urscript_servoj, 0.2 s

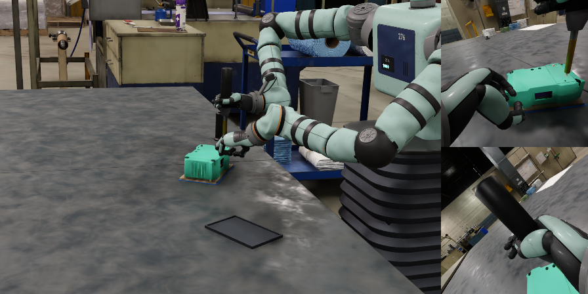R joints 74 67 -110 123 -13 -93 -112, 514 -196 201, 71 71 -1, 71 -71 -3, 0, tips 14 56 92, 19 39 103, 4 32 102. L joints 50 18 -58 89 35 -52 90, 496 -119 74, -4 -58 -81, -97 20 -10, 5, tips 14 -27 91, 15 -52 91, 5 -37 63. Torso joints 248. Base. Camera 944 1467 566, -25 -93 -27, -97 25 3
servoj([1.2868, 1.1698, -1.9215, 2.1382, -0.2304, -1.6204, -1.9592]) # right
rq_move(255) # right
set_thumb([0.014, 0.056, 0.092]) # right
set_index([0.019, 0.039, 0.103]) # right
set_middle([0.004, 0.032, 0.102]) # right
servoj([0.8753, 0.3110, -1.0105, 1.5476, 0.6041, -0.9147, 1.5648]) # left
rq_move(239) # left
set_thumb([0.014, -0.027, 0.091]) # left
set_index([0.015, -0.052, 0.091]) # left
set_middle([0.005, -0.037, 0.063]) # left
set_torso([0.248])
set_base([0.000, 0.000, 0.0000])

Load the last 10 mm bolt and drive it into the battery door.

servoj([1.2870, 1.1667, -1.9214, 2.1380, -0.2263, -1.6206, -1.9640]) # right
set_thumb([0.014, 0.047, 0.098]) # right
set_index([0.018, 0.037, 0.103]) # right
set_middle([0.005, 0.037, 0.105]) # right
rq_move(241) # left
set_thumb([0.014, -0.027, 0.090]) # left
set_index([0.015, -0.052, 0.092]) # left
